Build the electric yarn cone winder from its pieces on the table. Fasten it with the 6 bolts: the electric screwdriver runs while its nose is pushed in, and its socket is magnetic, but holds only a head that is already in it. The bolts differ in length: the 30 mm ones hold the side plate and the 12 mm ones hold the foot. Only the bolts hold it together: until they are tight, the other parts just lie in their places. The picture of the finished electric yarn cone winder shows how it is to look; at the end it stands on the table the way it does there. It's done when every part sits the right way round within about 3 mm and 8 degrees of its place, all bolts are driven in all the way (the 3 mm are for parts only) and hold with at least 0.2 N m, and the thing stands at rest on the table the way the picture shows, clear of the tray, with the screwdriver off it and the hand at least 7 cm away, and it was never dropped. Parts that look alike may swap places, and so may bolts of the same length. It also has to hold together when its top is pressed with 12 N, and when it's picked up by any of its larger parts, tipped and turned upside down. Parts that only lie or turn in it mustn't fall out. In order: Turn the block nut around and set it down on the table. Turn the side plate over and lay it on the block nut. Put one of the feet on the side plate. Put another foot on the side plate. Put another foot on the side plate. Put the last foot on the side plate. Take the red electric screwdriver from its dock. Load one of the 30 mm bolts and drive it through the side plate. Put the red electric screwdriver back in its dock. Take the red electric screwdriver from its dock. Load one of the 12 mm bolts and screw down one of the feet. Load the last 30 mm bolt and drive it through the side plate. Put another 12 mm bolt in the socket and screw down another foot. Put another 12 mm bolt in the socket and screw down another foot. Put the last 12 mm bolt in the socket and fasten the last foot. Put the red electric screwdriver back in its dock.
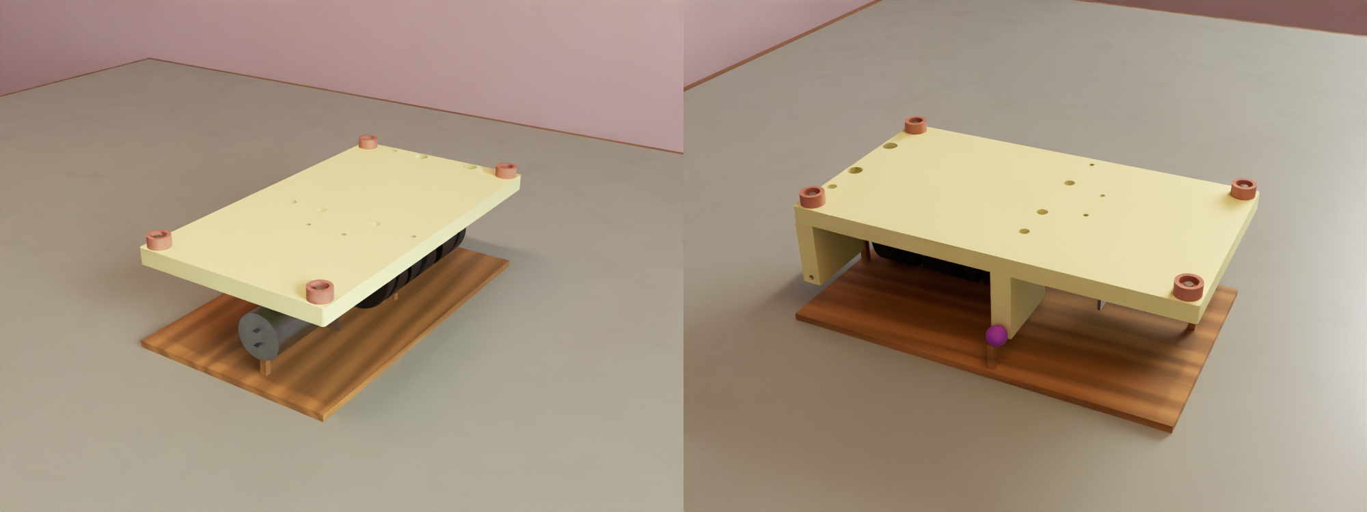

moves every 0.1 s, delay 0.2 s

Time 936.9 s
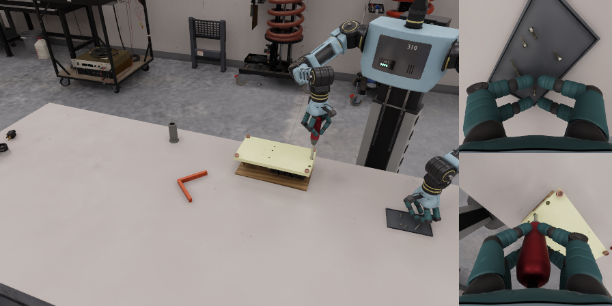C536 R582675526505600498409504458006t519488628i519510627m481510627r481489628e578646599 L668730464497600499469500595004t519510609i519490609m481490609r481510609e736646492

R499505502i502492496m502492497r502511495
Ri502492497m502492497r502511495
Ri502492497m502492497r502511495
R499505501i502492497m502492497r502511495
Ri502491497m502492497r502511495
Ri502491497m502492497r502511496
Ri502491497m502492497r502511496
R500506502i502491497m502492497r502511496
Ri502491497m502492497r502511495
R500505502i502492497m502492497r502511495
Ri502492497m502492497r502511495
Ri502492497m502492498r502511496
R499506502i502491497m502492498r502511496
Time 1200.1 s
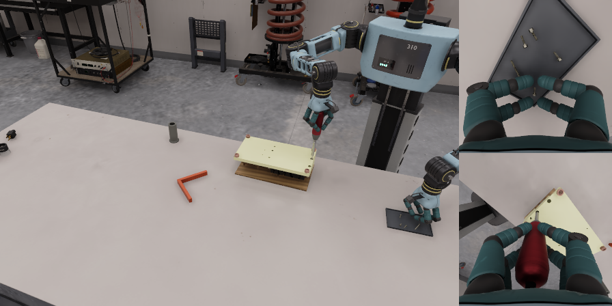C536 R582670525505600503409506458007t519487628i519511628m481511628r481488628e572628599 L668730464497600499469500595004t519510609i519490609m481490609r481510609e736646492

Rt499506497i503490495m503492497r503511495
Ri503489495m503492496r503511495
Ri503489495m503492496r503511495
Rt499505498i503489495m503492496r503511495
Ri503489495m503492497r503511496
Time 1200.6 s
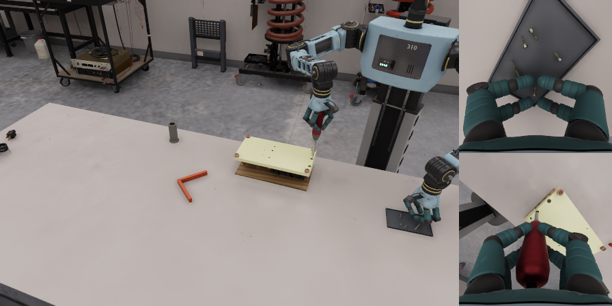C536 R582670525505600503409506458007t519488628i519511628m481511628r481488628e572628599 L668730464497600499469500595004t519510609i519490609m481490609r481510609e736646492

Ri503489495m503492497r503510496
Ri503489495m503492497r503510496
Ri503489495m503492496r503511495
Ri503489495m503492496r503511495
Ri503489495m503492496r503511495
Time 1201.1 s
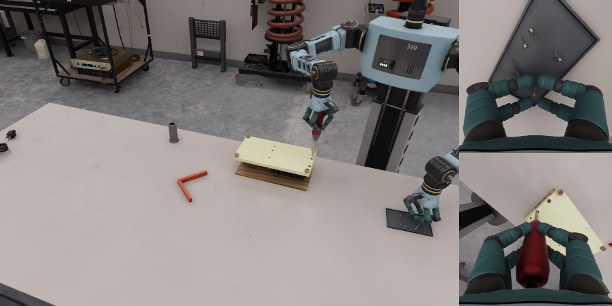C536 R582670525505600503409506458007t519488628i519511628m481511628r481488628e572628599 L668730464497600499469500595004t519510609i519490609m481490609r481510609e736646492

Ri503489495m503492496r503511495
Ri503489495m503492497r503511495
Ri503489495m503492497r503511495
Ri503489495m503492497r503511495
Ri503489495m503492496r503511495
Ri503489495m503492496r503511495
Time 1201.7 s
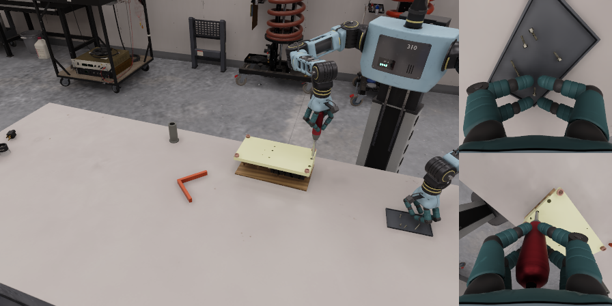C536 R582670525505600503409506458007t519488628i519511628m481511628r481488628e572628599 L668730464497600499469500595004t519510609i519490609m481490609r481510609e736646492

Ri503489495m503492496r503511495
Ri503489495m503492496r503511495
Ri503489495m503492496r503511495
Ri503489495m503492496r503511495
Ri503489495m503492497r503511495
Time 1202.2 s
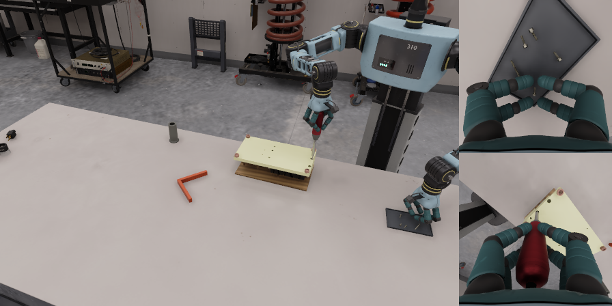C536 R582670525505600503409506458007t519488628i519511628m481511628r481488628e572628599 L668730464497600499469500595004t519510609i519490609m481490609r481510609e736646492

Ri503489495m503492497r503511495
Ri503489495m503492497r503511495
Ri503489495m503492496r503511495
Ri503489495m503492496r503511495
Ri503489495m503492496r503511495
Ri503489495m503492496r503511495
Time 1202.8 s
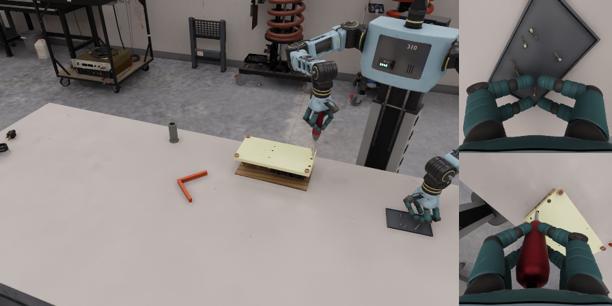C536 R582670525505600503409506458007t519488628i519511628m481511628r481488628e572628599 L668730464497600499469500595004t519510609i519490609m481490609r481510609e736646492

Ri503489495m503492496r503511495
Ri503489495m503492496r503511495
Ri503489495m503492497r503511495
Ri503489495m503492497r503511495
Ri503489495m503492497r503511495
Ri503489495m503492496r503511495
Ri503489495m503492496r503511495
Ri503489495m503492496r503511495
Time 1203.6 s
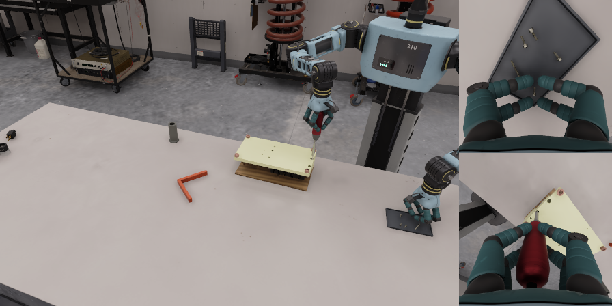C536 R582670525505600503409506458007t519488628i519511628m481511628r481488628e572628599 L668730464497600499469500595004t519510609i519490609m481490609r481510609e736646492

Ri503489495m503492496r503511495
Ri503489495m503492496r503511495
Ri503489495m503492497r503511495
Ri503489495m503492497r503511495
Ri503489495m503492497r503511495
Ri503489495m503492496r503511495
Ri503489495m503492496r503511495
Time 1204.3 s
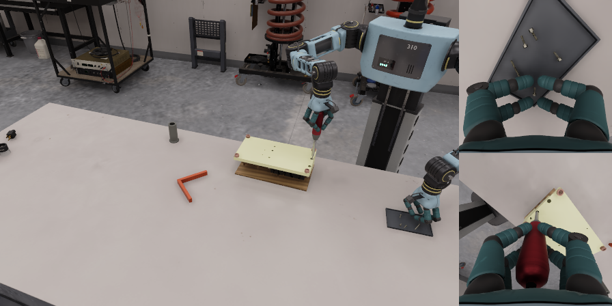C536 R582670525505600503409506458007t519488628i519511628m481511628r481488628e572628599 L668730464497600499469500595004t519510609i519490609m481490609r481510609e736646492

Ri503489495m503492496r503511495
Ri503489495m503492496r503511495
Ri503489495m503492496r503511495
Rt499505498i503489495m503492496r503511495
Ri503489495m503492497r503511495
Ri503489495m503492497r503511495
Ri503489495m503492497r503511495
